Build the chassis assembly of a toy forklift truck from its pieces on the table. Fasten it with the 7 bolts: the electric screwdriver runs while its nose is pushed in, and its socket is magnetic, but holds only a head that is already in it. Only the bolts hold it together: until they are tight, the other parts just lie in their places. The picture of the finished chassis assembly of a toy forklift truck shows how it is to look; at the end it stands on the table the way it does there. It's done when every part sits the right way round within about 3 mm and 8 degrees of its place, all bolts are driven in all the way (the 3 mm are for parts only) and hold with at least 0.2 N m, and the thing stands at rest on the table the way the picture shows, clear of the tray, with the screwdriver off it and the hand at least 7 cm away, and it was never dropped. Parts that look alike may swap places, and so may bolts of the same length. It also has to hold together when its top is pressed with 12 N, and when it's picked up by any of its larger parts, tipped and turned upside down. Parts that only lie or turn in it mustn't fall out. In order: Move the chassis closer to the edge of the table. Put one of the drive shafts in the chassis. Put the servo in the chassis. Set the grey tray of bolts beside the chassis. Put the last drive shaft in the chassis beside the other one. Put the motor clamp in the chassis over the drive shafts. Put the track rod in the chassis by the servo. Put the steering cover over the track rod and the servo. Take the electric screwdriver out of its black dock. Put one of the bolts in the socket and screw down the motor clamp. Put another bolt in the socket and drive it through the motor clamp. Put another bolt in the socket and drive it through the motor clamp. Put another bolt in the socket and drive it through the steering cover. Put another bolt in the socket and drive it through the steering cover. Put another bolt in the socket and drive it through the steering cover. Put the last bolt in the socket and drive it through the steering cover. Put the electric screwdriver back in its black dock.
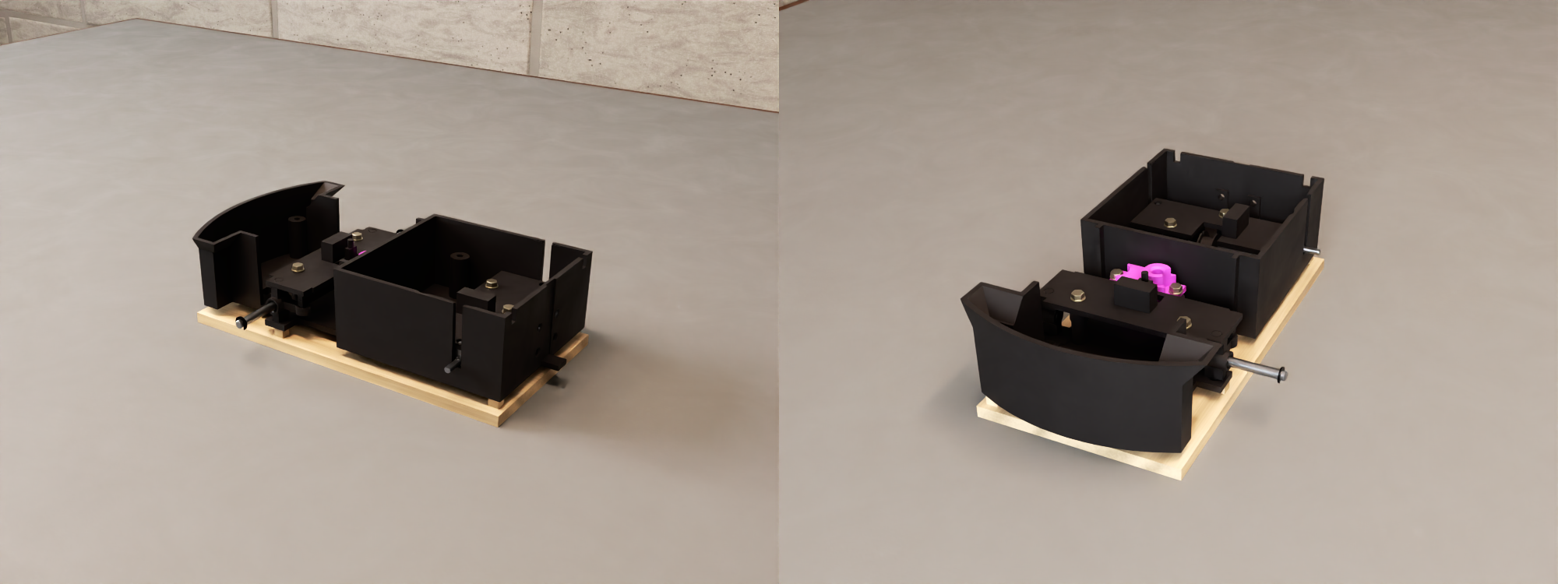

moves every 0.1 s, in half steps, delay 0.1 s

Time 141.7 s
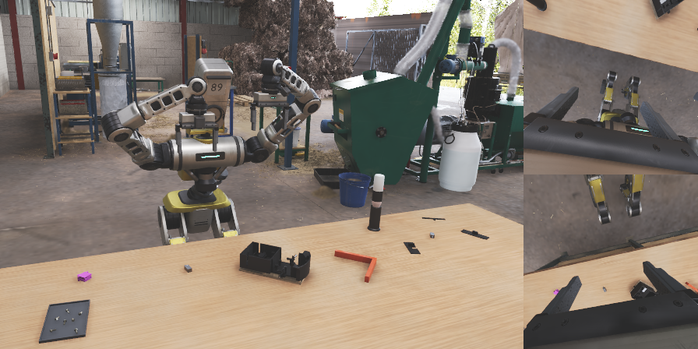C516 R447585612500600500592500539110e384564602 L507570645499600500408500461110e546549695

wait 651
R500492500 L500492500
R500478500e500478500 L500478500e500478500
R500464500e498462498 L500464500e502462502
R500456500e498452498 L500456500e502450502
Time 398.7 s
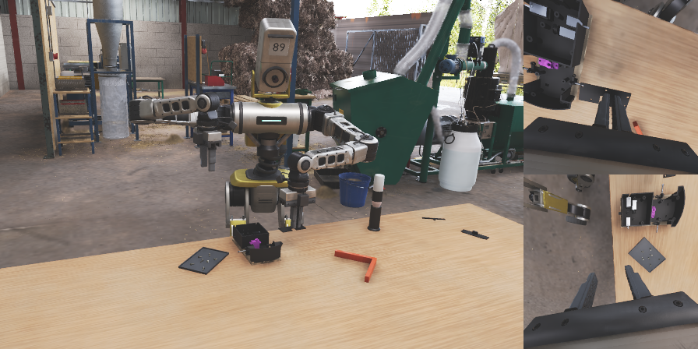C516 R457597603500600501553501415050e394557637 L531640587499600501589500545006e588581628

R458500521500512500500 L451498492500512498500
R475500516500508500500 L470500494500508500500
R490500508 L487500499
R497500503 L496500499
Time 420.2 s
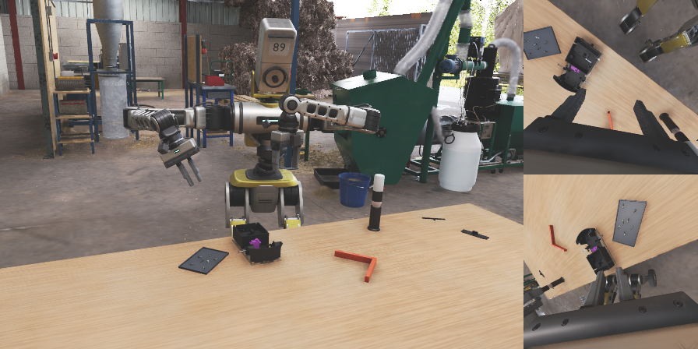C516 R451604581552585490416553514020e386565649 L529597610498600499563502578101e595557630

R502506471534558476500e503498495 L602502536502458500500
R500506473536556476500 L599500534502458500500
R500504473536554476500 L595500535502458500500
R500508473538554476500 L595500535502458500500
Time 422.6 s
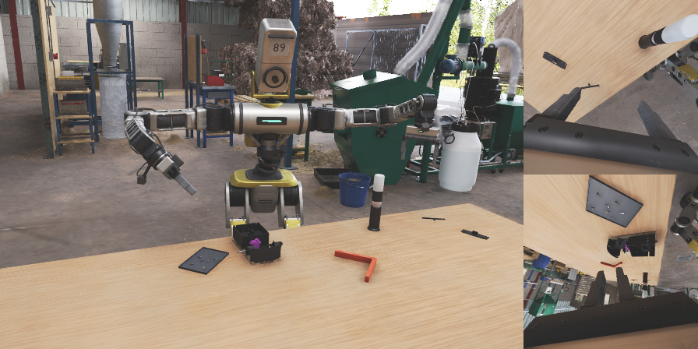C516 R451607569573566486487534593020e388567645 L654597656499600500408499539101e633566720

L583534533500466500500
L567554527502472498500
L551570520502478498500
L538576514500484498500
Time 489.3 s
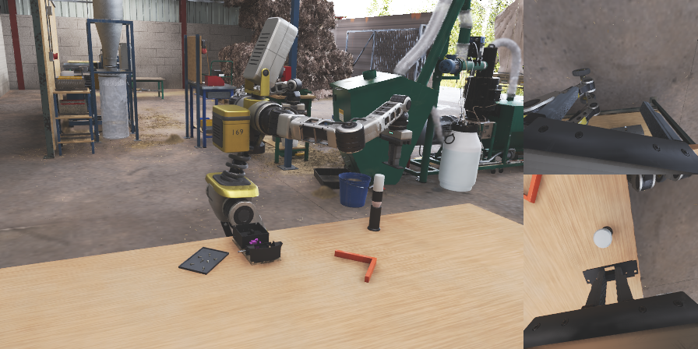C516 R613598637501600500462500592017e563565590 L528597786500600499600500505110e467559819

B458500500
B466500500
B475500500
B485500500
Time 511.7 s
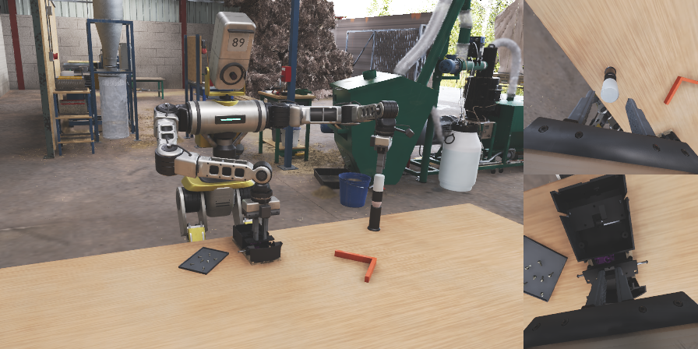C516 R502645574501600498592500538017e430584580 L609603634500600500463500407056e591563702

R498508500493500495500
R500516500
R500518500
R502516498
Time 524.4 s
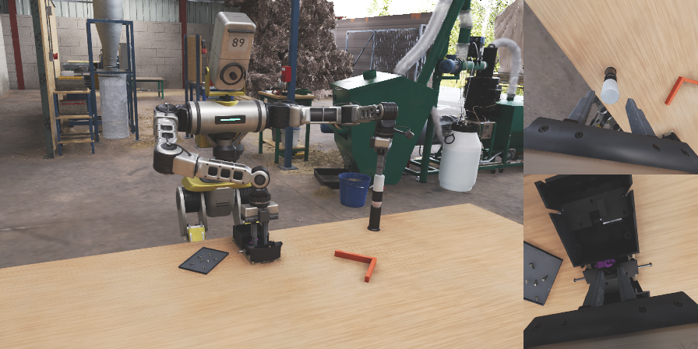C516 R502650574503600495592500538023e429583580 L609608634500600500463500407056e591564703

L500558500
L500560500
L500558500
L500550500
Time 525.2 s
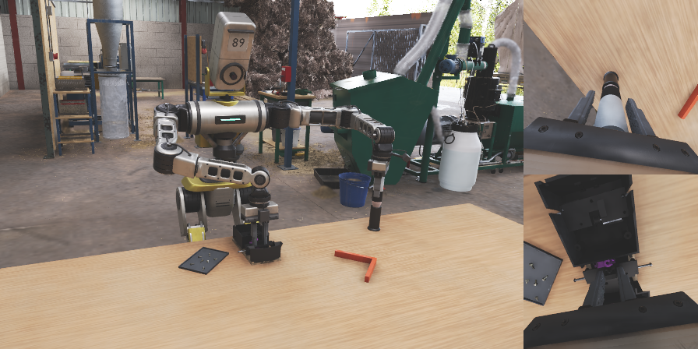C516 R502650574503600495592500538023e429583580 L609626634500600500463500407056e591566704

L500504500500500500460
L500500500500500500460
L500498500500500500460
L500500500500500500490
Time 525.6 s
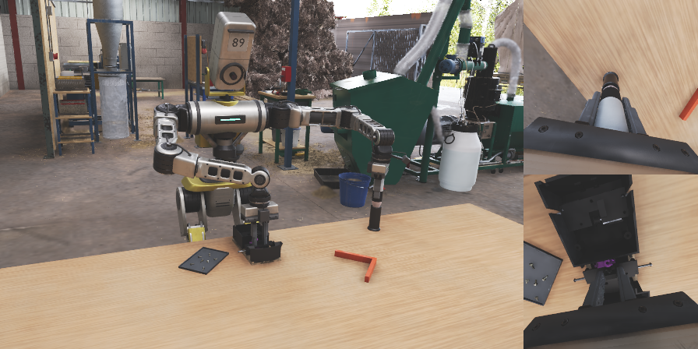C516 R502650574503600495592500538023e429583580 L609627634500600500463500407036e591566704

L500500500500500498490
L500500500500500500490
L502500500500500500500
hold
hold
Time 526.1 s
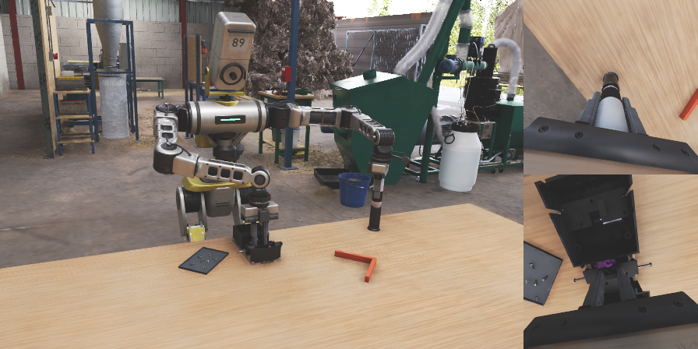C516 R502650574503600495592500538023e429583580 L609627634500600500463500407036e591566704

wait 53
R500498500
R500484500
R500464498
R495460497500514500500
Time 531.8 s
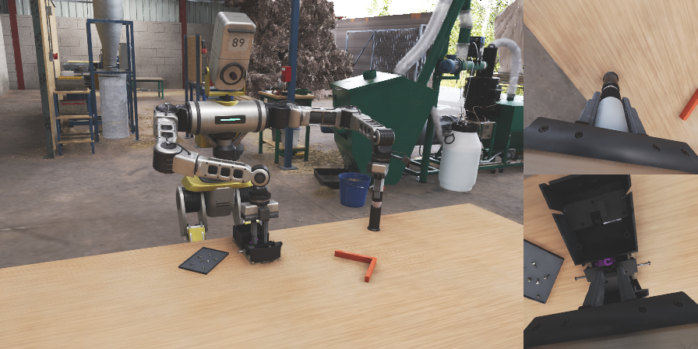C516 R502646574503600495592499538023e429581579 L609627634500600500463500407036e591566704

R487468495502534500500
R481480496502550498500
R479490496502558498486 L500498500
R477496497503562497500 L500482500
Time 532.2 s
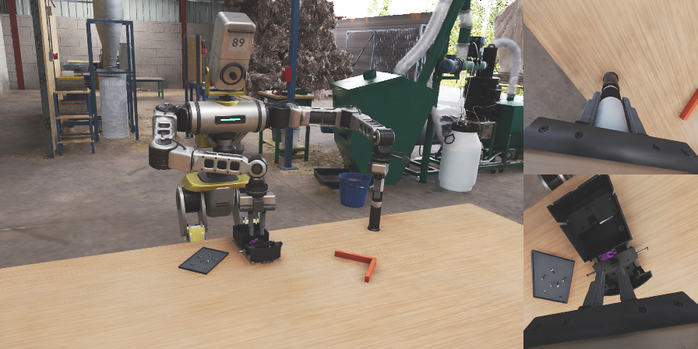C516 R498641573502600495600498499007e425580578 L609627634500600500463500407036e591566704

R477500497503566497500 L500460500
R475500497503568497500 L500440502
R476500495503568497500 L500430502
R476500495502568498500 L500428500
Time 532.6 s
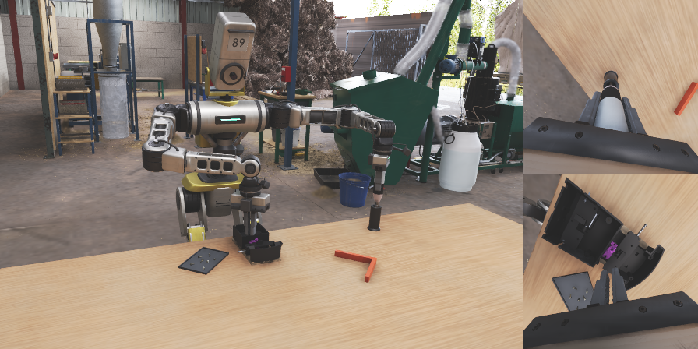C516 R493641572502600496589496455007e420581578 L609616635501600500463500407036e591565704

R474500495502568498500 L498428498
R474500495502570498500 L498428498
R474500495503570497500 L498430500
R474500495503568497500 L489440494498504502500
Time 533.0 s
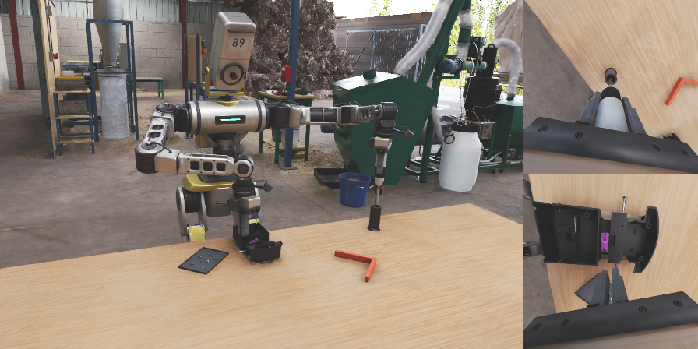C516 R487641571502600496555496416007e415583578 L609600635501600500463500407036e591563702

R475500497502568498500 L470450484499510504500
R474500495502568498500 L445466473497516507500
R476500495502568498500 L425482465495522507500
R477502497502568500500 L414494459496526509500
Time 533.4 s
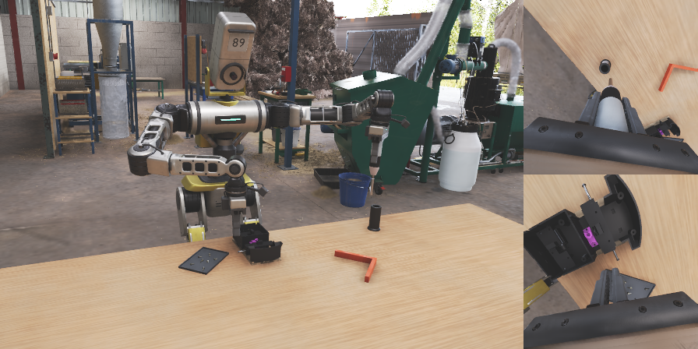C516 R481641570502600497499497400007e409585579 L595593628496600498450496414036e592562698

R477502497502568500500 L406498455494526511500
R474500495502568498500 L404498453492528512500e501496465
R472500496502570498500 L403498455492528512500
R474500495502570500500 L401496456492528510500
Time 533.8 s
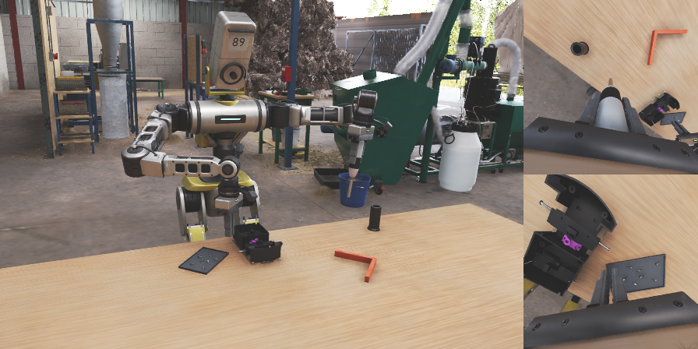C516 R476641569502600497449498414007e404586580 L574593618486599495434487426036e592562690

R475500497504568499500 L400498454492528510500
R474500495502568498500 L400496454490528510500e495498446
R474500495502568500500e479514507 L400494454490530510500
R475500497502568500500 L400498454488530511500e489502441
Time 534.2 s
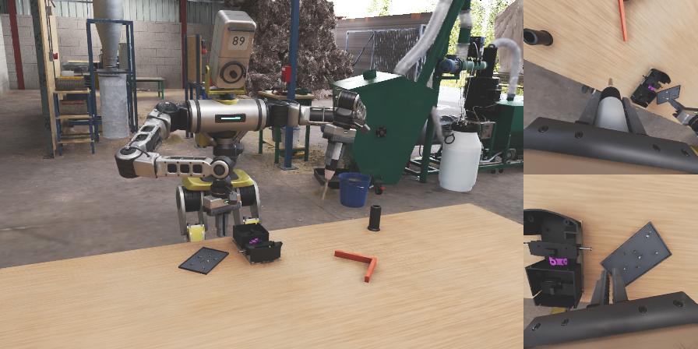C516 R470641568501600499413500451007e399588582 L552593608478597492420477444036e591563677

R474500495502568500500 L402500453488528511500
R476500495500568500500 L402496453488526511500
R475504497502568500500 L400498454488526509500
R474500495502568500500 L402496451486528509500e471502433
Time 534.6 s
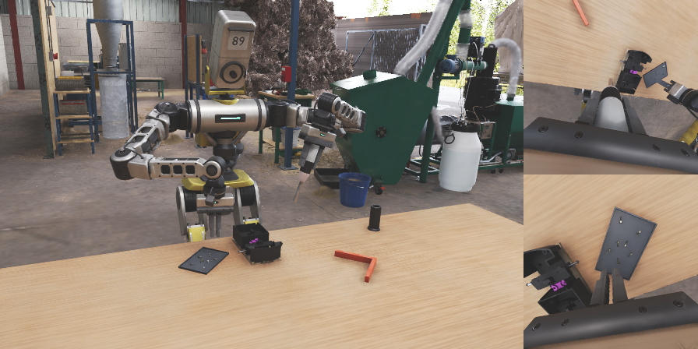C516 R466641567501600499400501494007e395590584 L533593599470595489414468461036e586564662

R475500497502568500500e481512506 L404494453486528509500
R475502497500568500500 L406498455486526509500e466504438
R474504495502566502500 L406502455483524508500
R476506493502564502500 L415506457483522508500
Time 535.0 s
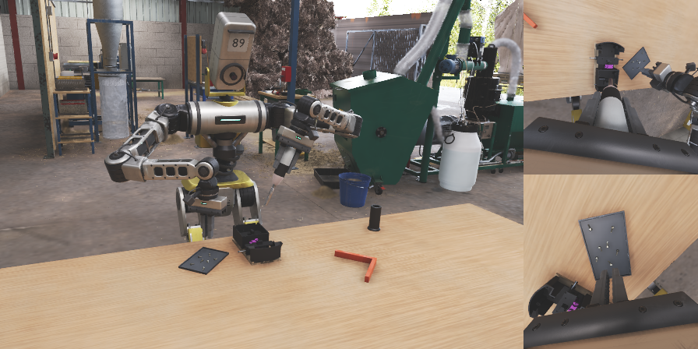C516 R459641566500600500413500550007e390592585 L509593587460591485410458486036e578565648

R479518498500558500500 L428518462487520507500
R485524499500542500500 L451526472491516504500
R489526498500526500500 L472528484492508502500
R496520499500512500500 L488518492
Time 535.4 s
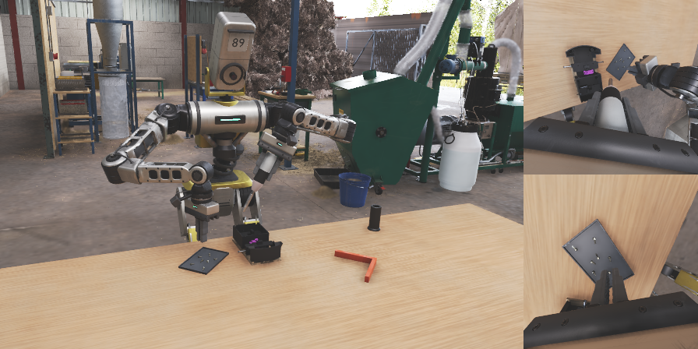C516 R456646565500600500430500571007e388594587 L500598582457589483410456497036e572569641

hold
hold
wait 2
L500498502
hold
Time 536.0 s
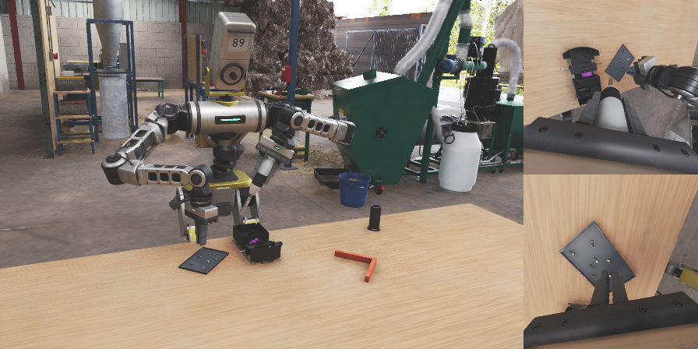C516 R456647565500600500431500572007e388595588 L500599582457588483410456497036e572570641

hold
hold
L500498500500502502500
hold
L500498500500500500500
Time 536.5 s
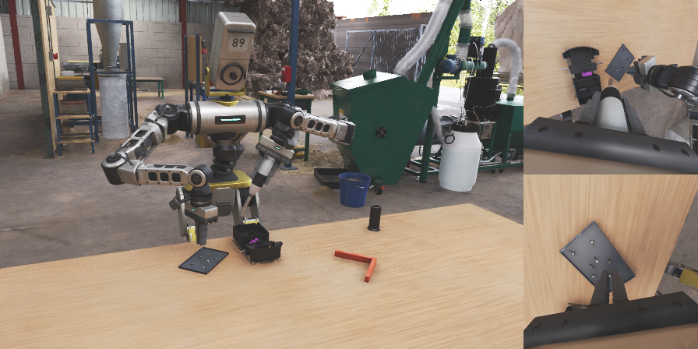C516 R456647565500600500431500572007e388595588 L500599582456588484411455498036e572570641

hold
hold
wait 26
R500508502
R502526502500496500500
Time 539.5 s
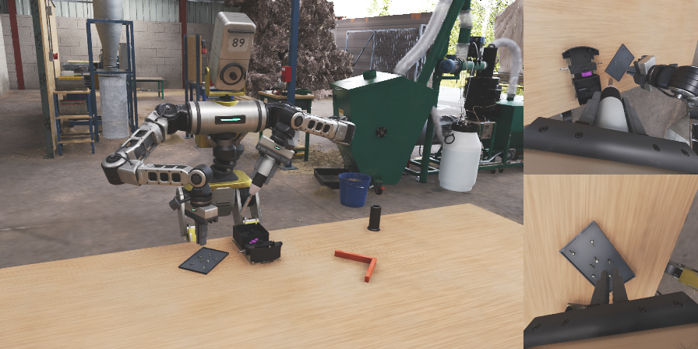C516 R456647565500600500431500572007e388595588 L500599582456588483411455498036e572570641

R502540502500492502500
R502542502500492500500
R502536502500496500500
R500528502
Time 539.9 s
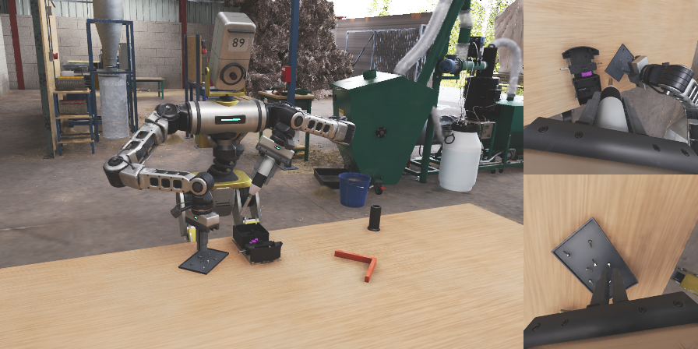C516 R457656566499600500427499569007e389598589 L500599582456588483411455498036e572570641

R500518500
R500508500
R500504500500500500493
hold
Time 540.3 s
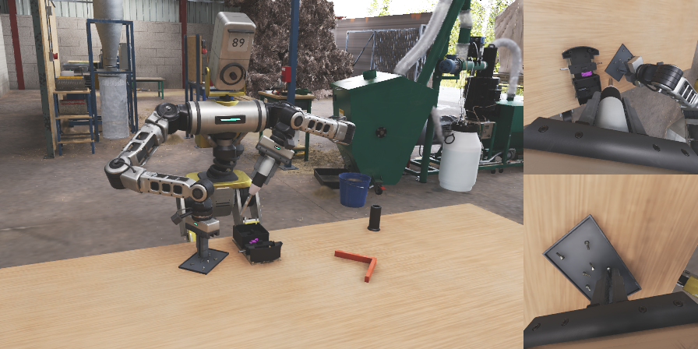C516 R457658566500600500427500569007e389599589 L500599582456588483411455498036e572570641

hold
hold
hold
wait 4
Re502514508
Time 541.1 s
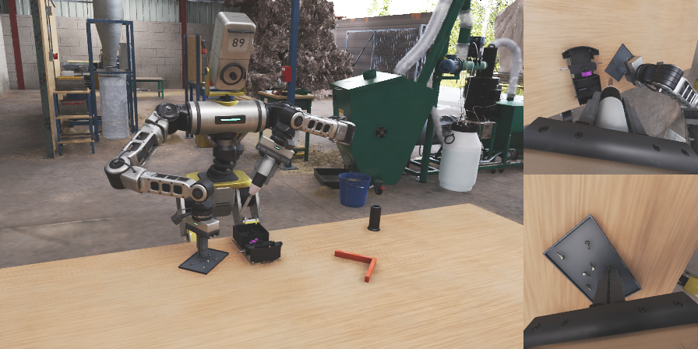C516 R457658566500600500427500569002e389599589 L500599582456588483411455498036e572570641

hold
R500496500
R500478500
R500458500500498500500
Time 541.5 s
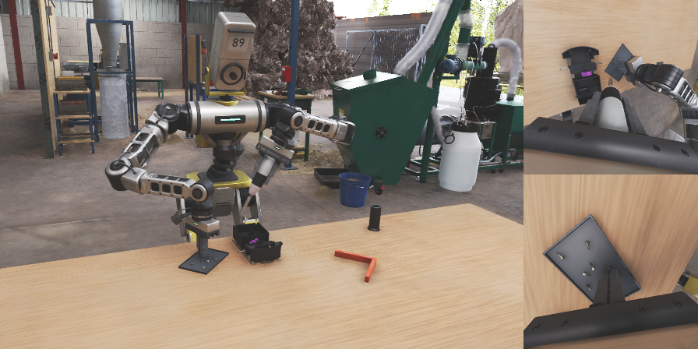C516 R457658566499600500427499569002e389600590 L500599582456588483411455498036e572570641

R498444500
R500440500501488496500
R503444503504472491500
R503458503503456487500
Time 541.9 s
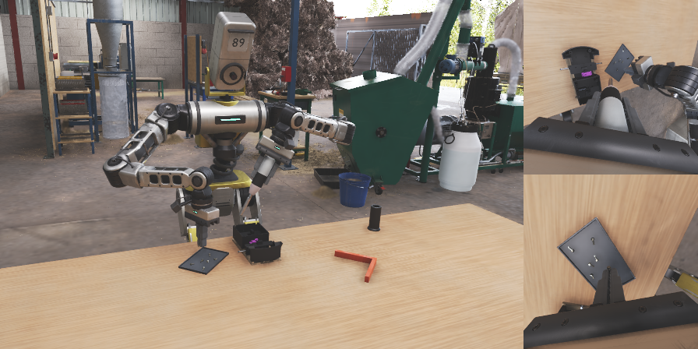C516 R457644566503600501420501560002e387595588 L500599582456588483411455498036e572570641

R505480503502442481500
R507494503501436477500
R507500503499434476500
R506500501497434476500
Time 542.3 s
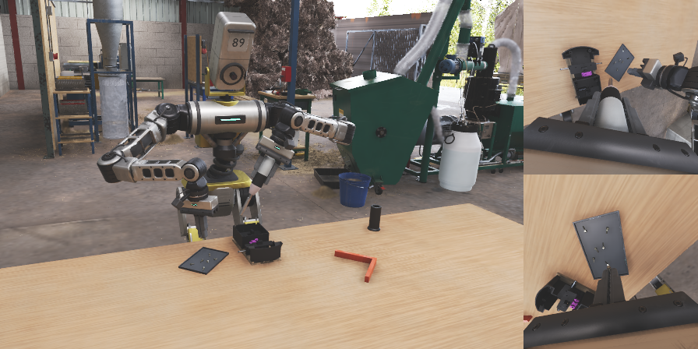C516 R458642567517598507403515518002e382593590 L500599582456588483411455498036e572570641

R507500503495436475500
R507500503490436473500
R507498503488436472500
R507496503485438470500
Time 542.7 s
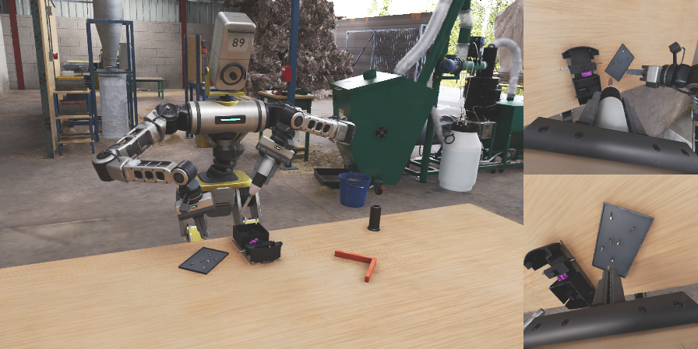C516 R460642567530595512408532475002e378593592 L500599582456588483411455498036e572570641

R507498503484438471500
R506498501481440469500
R506498501479440468500
R505498503477442468500
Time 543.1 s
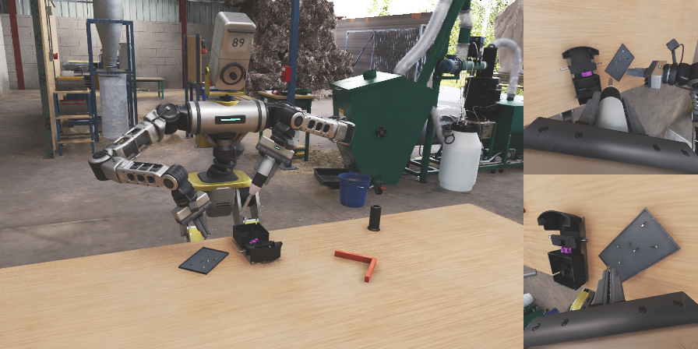C516 R461641567545588517439544434002e374594595 L500599582456588483411455498036e572570641

R504496501474444467500
R504496501472444467500 L493498497
R506496501470446465500 L478498492
R506498501468448464500 L460500486
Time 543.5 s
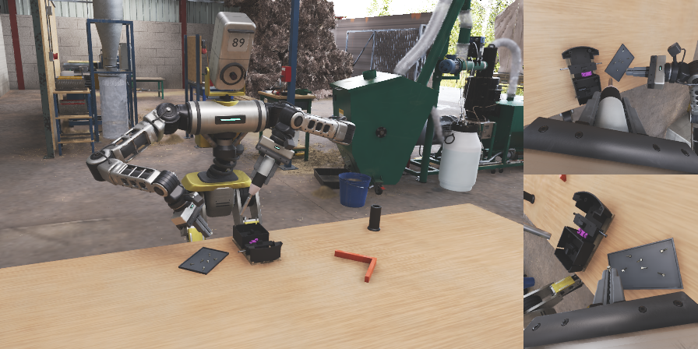C516 R463640568557579523484538409002e372596597 L498599581456588483411455498036e571570639

R505498503465450462500 L447506481
R505502503466454464500 L445516481
R504514501467460468500 L454528485
R504526501474470475500 L467534491
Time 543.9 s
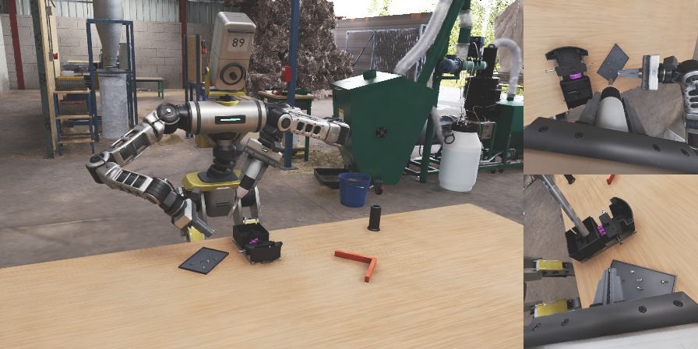C516 R464640568569568527525512404002e371599601 L487602577456588484410456498036e563571633

R502532502485484487500 L478528492
R500528502495494495500 L487518495
R500516502 L495508497
hold
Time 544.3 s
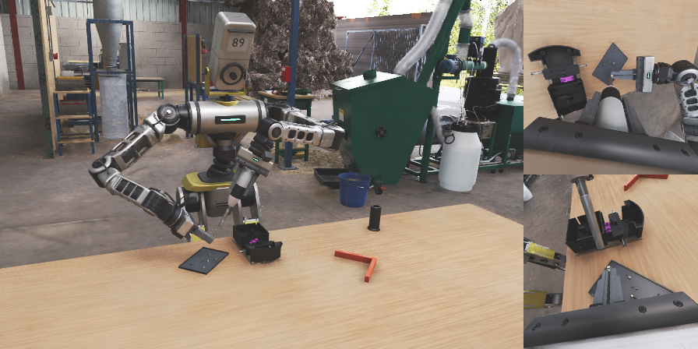C516 R464647568572564528536501407002e372603602 L483608576456588483410456498036e561573631

hold
hold
hold
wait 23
R505492503498498498500
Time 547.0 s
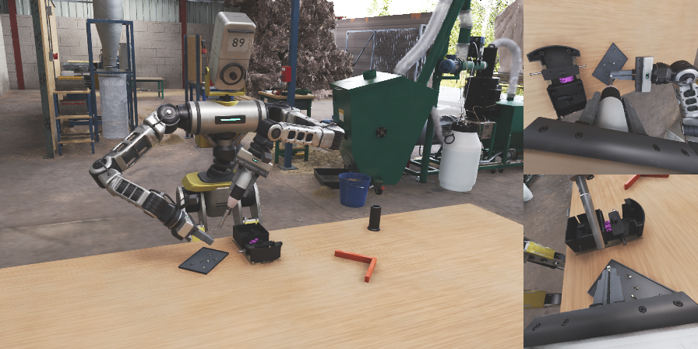C516 R464646568572564528536501407002e373603602 L483608576456588483411455498036e561573631

R511476506497498497500
R516468507497498497500
R516470509497498497500
R512480508
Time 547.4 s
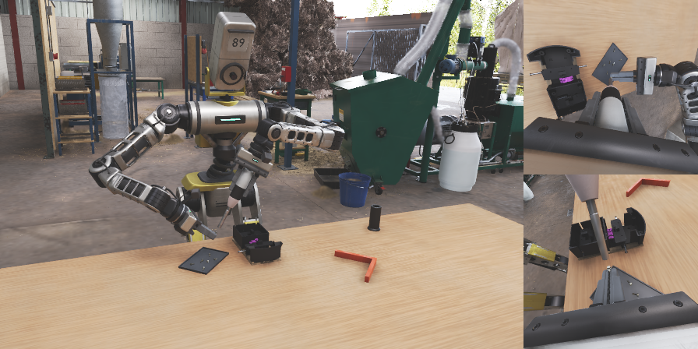C516 R467640570573563528538497407002e372602601 L483608576456588483411455498036e561573631

R505490503
hold
hold
hold
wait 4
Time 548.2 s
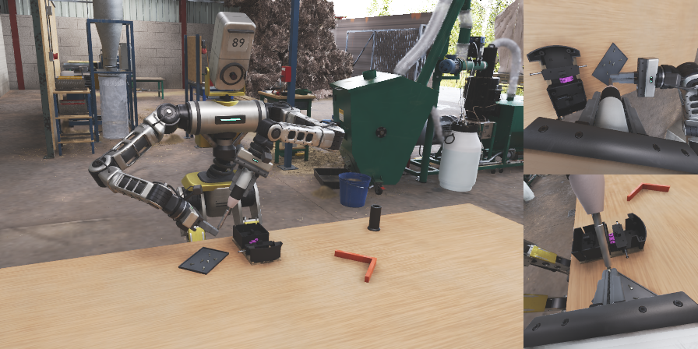C516 R468640570573562528538497407002e372601601 L483608576456588483411455498036e561573631

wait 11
R500498500
R502496500
R504494499
R504494501
hold
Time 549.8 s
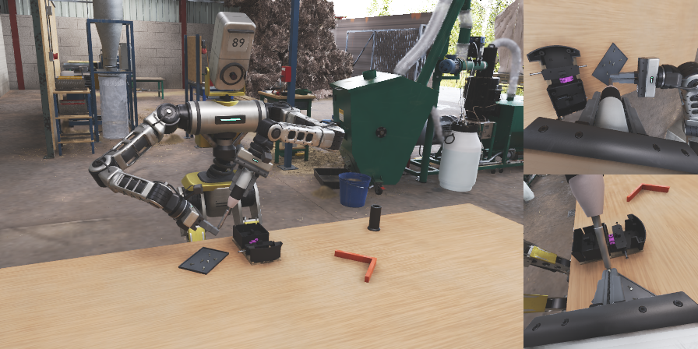C516 R468639570573563528538498407002e373601601 L483608576456588483410455498036e561573631

hold
L498500502505494503500
L498500502511480504500
L498500502516470507500
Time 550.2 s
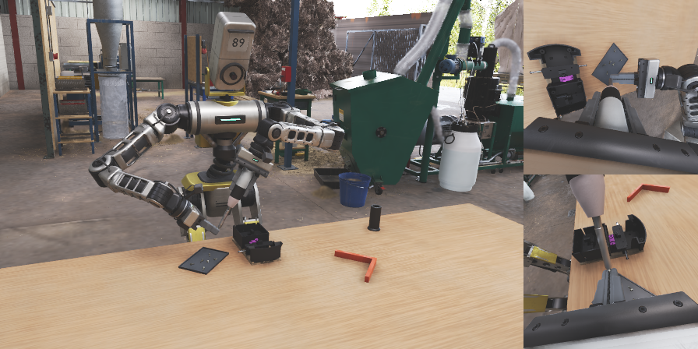C516 R468639570573563528538498407002e373601601 L483608576456588483412455490036e561573631

L498500500516468507500
L500500500518468508500
L500500500518468508500
R500498500 L498498500518466506500
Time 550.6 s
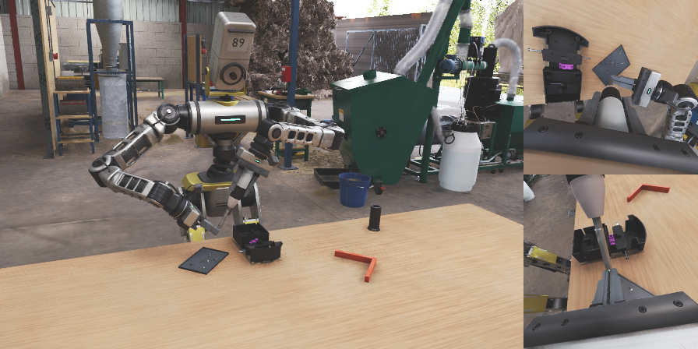C516 R468639570573562528538497408002e373601601 L483608576456588484420453462036e561573631

L498498502518466506500
L500498502516468507500
L500498502516468509500
L500498500518466506500
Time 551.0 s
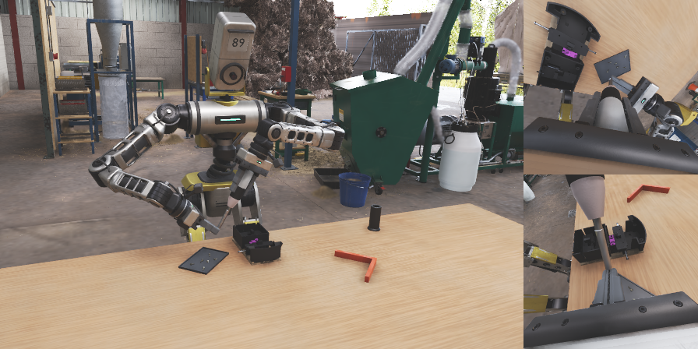C516 R468639570573562528538498407001e373601601 L483608576456588483435456438036e561573631

L500498500518466506500
L500498500518468506500
L500498502516468507500
L500498502516466507500
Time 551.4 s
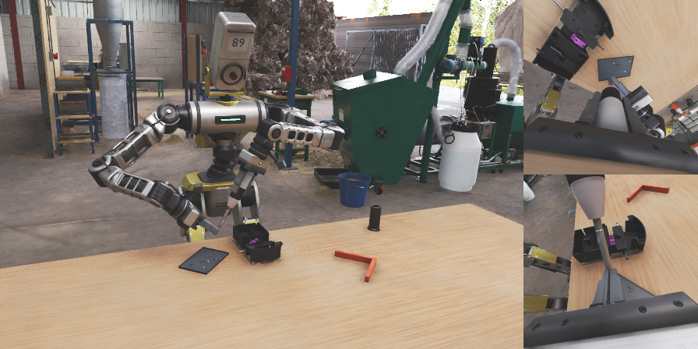C516 R468639570573562528538498407001e373601601 L483608576456588483456463418036e561573631

L500498500518466508500
L500498500514474507500
L500498500507488503500
hold
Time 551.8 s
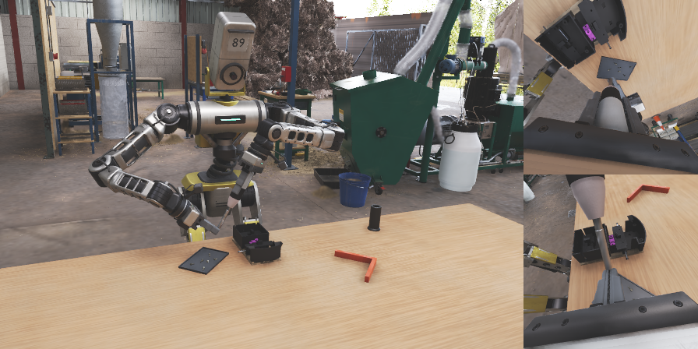C516 R468639570573562528538497407002e373601601 L483608576456588483474470408036e561573631

hold
L500498502500500500500
hold
hold
Re503510503 L500498500e498510498
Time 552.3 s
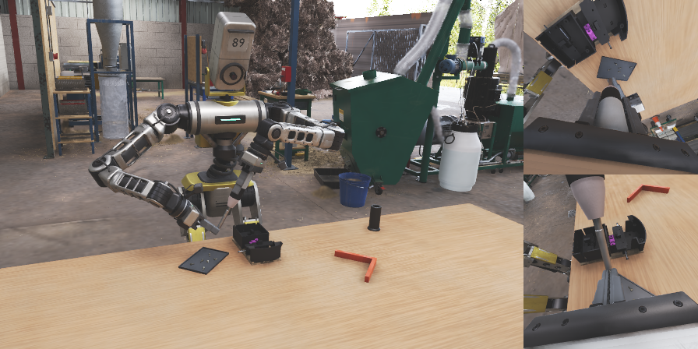C516 R468639570573562528538497407002e373601601 L483608576456588483474470408036e561573631

hold
hold
hold
hold
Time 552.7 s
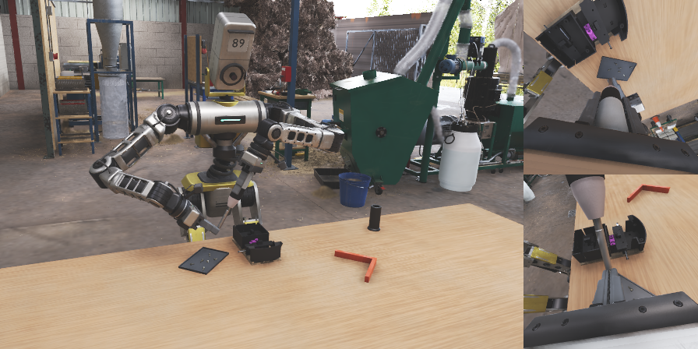C516 R468639570573562528538497407002e373602601 L483608576456588483474470408036e561575631

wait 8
R502500500500500500514
R502500500500500500508
hold
hold
hold
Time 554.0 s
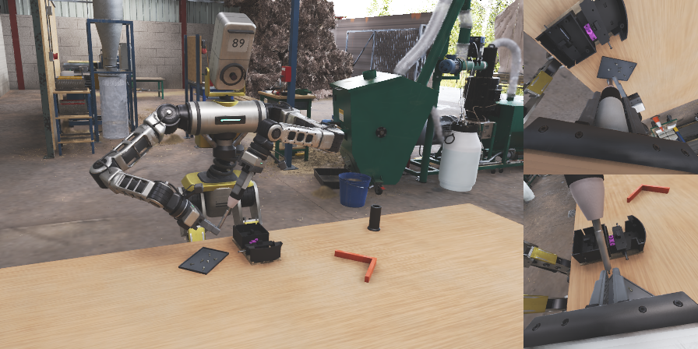C516 R469639570573562528538497407009e373602601 L483608576456588484474470408036e561575631

hold
hold
hold
hold
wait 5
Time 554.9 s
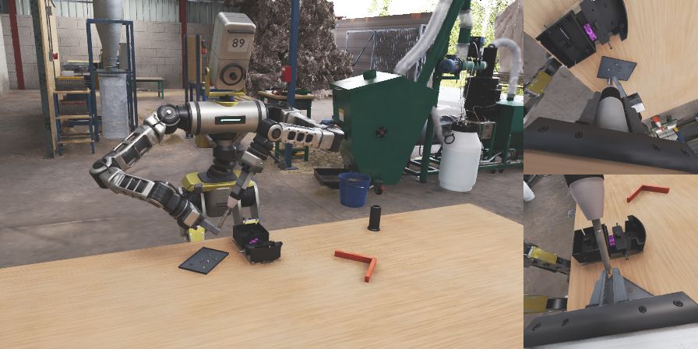C516 R469639570573562528538498407009e373602601 L483608576456588484474470408036e561575631

hold
hold
hold
hold
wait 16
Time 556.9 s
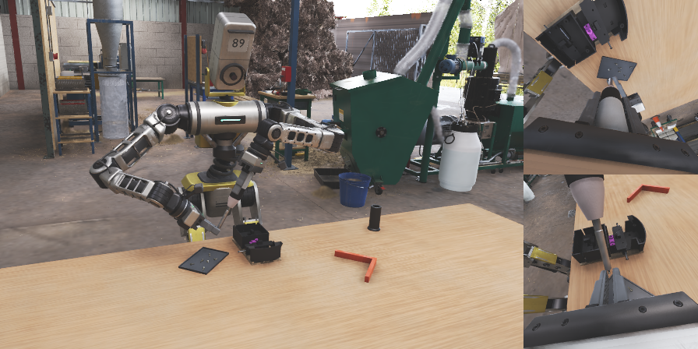C516 R469639570573562528538498407009e373602601 L483608576456588484474470408036e561575631

hold
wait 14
L502494502
L509480504
L517468511500500498500
